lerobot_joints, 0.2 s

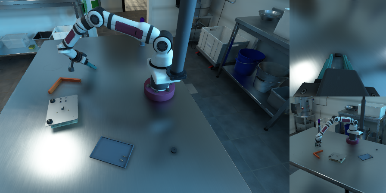R joints 23 68 65 -62 79 110, 375 -311 15, -41 -46 -78, -74 67 -1, 32. Camera 218 646 588, -15 -72 -68, -98 20 0
{"j1.pos": 22.7, "j2.pos": 68.0, "j3.pos": 65.2, "j4.pos": -61.8, "j5.pos": 79.1, "j6.pos": 109.7, "grip.pos": 40}

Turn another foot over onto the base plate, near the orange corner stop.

{"j1.pos": 22.7, "j2.pos": 68.6, "j3.pos": 64.4, "j4.pos": -62.0, "j5.pos": 79.7, "j6.pos": 109.1, "grip.pos": 22}
